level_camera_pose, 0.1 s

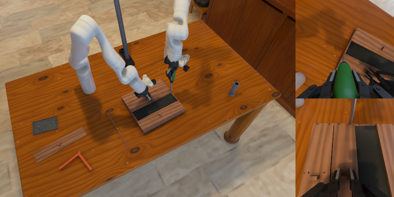R 13 1119 811, 36 91 22, 51 0 -86, 19. L 154 980 874, 1 100 -1, -54 0 -84, 38. Camera 1966, 0 82 58, 100 -1 0
R503780453536591522551500414019 L538745469501600499446500416038

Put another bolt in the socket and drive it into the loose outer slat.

R503780453536591522551500414020 L538745468501600499446500416000
